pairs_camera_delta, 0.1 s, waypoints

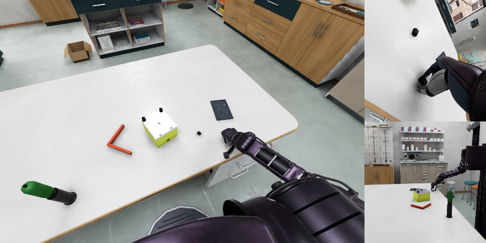R 221 98 735, 24 48 84, -41 -74 54, 11, tips 12 23 105, 13 57 106, 6 36 59, -8 33 52, -18 33 47. Base. Head -18 54. Camera 1425, 0 -59 -81

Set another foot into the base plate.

position x=+1 y=+0 z=+0 rotation rx=-7.0 ry=-12.1 rz=+8.9 grip=+1 thumb thumb_x=+0 thumb_y=-1 thumb_z=+0 index index_x=+0 index_y=+0 index_z=+0 middle middle_x=+0 middle_y=+0 middle_z=+2 ring ring_x=+0 ring_y=+0 ring_z=+2 little little_x=+0 little_y=-1 little_z=+1 | base forward=+0 left=-1 turn_left=+0.0
